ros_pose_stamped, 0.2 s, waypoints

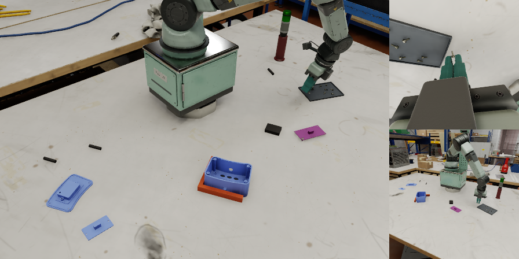R 245 359 49, -26 -9 -96, 14 -99 6, 6. Camera 875 -688 816, -59 48 -65, 63 78 0
pose: {position: {x: 0.2454, y: 0.3594, z: 0.0487}, orientation: {x: 0.988, y: 0.065, z: -0.134, w: 0.037}}
gripper: {position: 0.0062}

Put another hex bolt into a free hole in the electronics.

pose: {position: {x: 0.2601, y: 0.3311, z: 0.0525}, orientation: {x: 0.976, y: 0.033, z: -0.211, w: 0.032}}
gripper: {position: 0.0036}
